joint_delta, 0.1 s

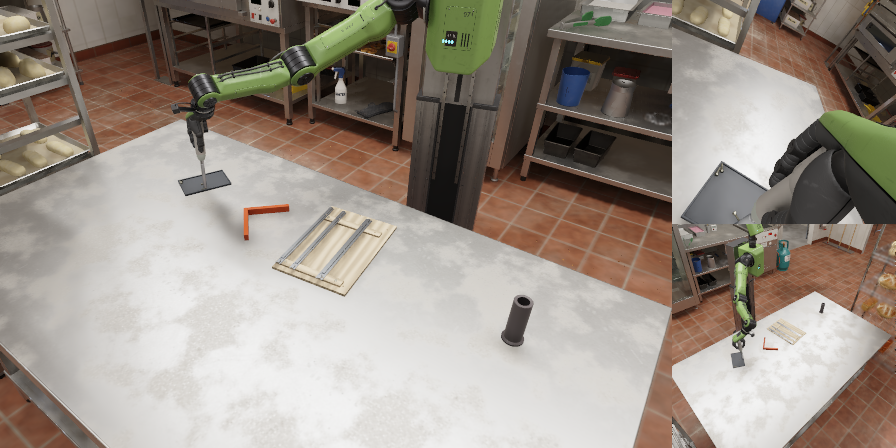R joints 39 48 43 -96 97, 415 -676 151, 4 0 -100, -67 -75 -3, 21, tips 16 22 124, 24 57 125, 7 59 125, -11 43 56. Torso joints 737. Base. Camera 1529 183 845, -75 -29 -59, -35 94 0

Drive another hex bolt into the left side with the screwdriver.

R497502504516482485t501519496i499492497m499490495r501500499 B500500500
